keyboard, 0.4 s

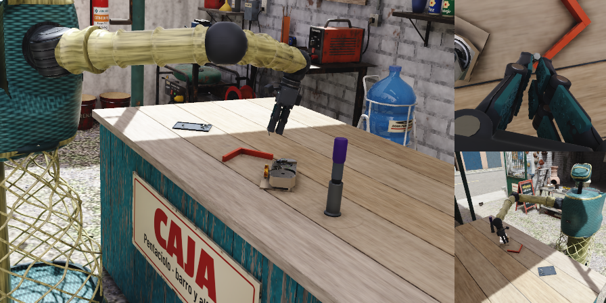R 195 522 1954, -23 97 -1, -5 0 100, 8. Base. Camera 643, 2 30 95, 100 -6 0

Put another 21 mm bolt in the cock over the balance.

> d51 f8 s71 k1 q6 j11 x8
